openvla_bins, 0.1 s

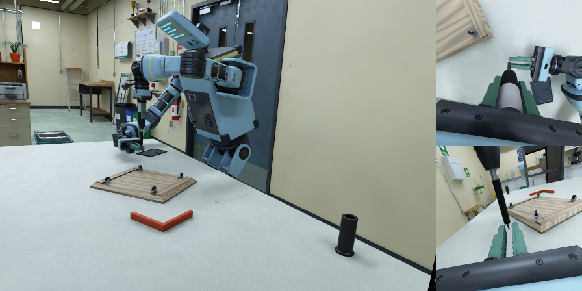R -368 14 1499, 68 23 -69, -72 10 -68, 12. L -352 -138 1461, -5 98 21, -55 -20 81, 31. Base. Camera 419, 6 -98 -20

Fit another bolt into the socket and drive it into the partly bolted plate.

128 128 128 128 128 128 27 128 123 127 128 128 128 1 128 128 128
